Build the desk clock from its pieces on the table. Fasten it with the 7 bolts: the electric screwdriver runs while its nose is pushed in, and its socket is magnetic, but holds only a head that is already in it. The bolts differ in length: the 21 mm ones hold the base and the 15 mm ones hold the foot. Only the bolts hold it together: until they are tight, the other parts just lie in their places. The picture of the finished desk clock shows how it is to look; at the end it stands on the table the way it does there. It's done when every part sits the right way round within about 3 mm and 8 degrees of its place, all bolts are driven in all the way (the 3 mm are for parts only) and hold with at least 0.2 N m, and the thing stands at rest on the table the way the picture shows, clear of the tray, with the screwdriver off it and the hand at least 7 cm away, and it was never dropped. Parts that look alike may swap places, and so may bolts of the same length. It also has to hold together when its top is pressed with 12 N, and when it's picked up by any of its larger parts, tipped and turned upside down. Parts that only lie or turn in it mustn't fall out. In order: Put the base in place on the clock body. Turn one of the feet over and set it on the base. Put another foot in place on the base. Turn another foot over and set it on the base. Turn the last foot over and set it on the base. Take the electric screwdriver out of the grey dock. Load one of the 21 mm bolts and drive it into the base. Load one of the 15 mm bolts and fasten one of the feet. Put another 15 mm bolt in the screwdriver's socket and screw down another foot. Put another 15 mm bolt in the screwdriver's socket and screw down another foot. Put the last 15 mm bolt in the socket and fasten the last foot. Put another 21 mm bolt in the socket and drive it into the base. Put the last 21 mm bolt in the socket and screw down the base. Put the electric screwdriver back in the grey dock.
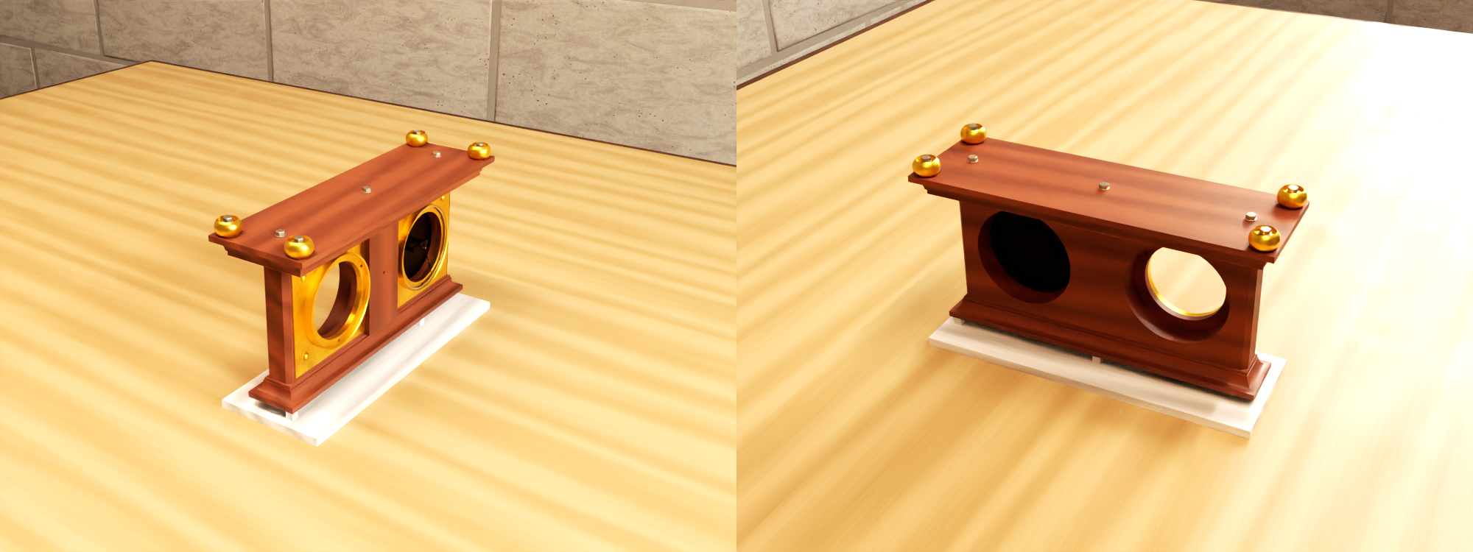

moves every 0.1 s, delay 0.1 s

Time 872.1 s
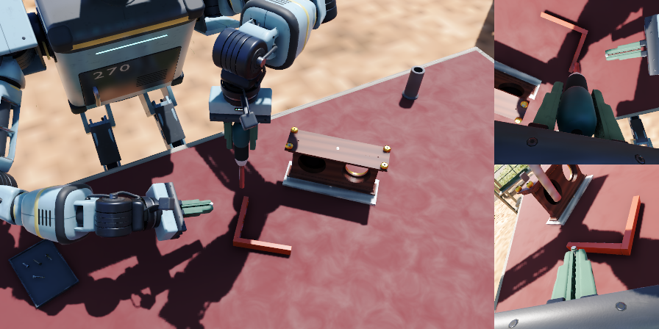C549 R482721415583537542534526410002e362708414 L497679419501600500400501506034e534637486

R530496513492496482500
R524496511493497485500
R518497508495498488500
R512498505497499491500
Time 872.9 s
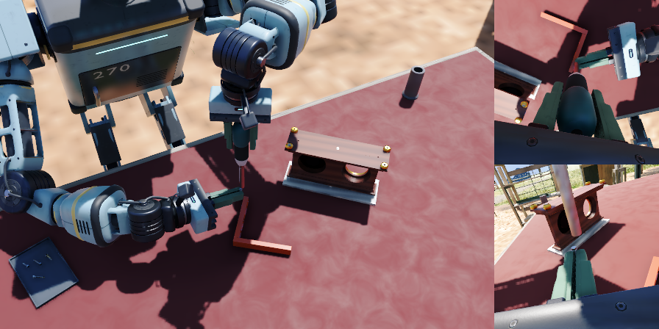C549 R497719422588514544545500411002e376720424 L497679419500600500400501506034e534637486

hold
hold
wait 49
L499501501500503500500
L499504503500510500500
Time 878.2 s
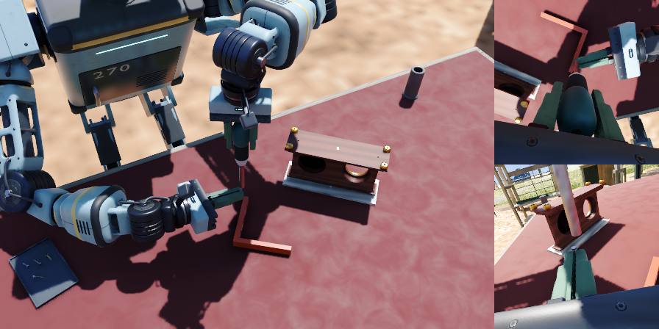C549 R497719422589514544545500411002e376720424 L497679419500600500400501507034e534637486

L499507505500516500500
L498510505500518500500
L499509503500518500500
L500505501500518500500
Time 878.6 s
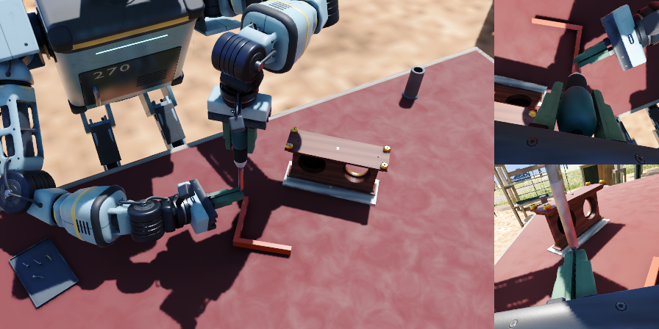C549 R497719422589514544545500411002e376720424 L496683421501600499405501530034e536639486

L500502501500517500500
L500501501500517500500
L500500500501518500500
L500500500501518500500
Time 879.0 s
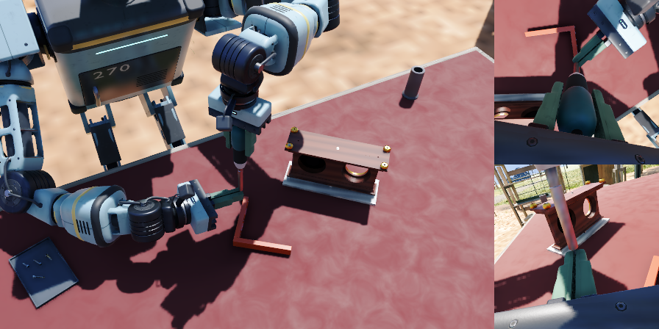C549 R497719422588514544545500411001e376720424 L496683421500600499416500554034e537641486

L500501500500518500500
L500501500500518500500
L500500500500518500500
L500500499500517499500
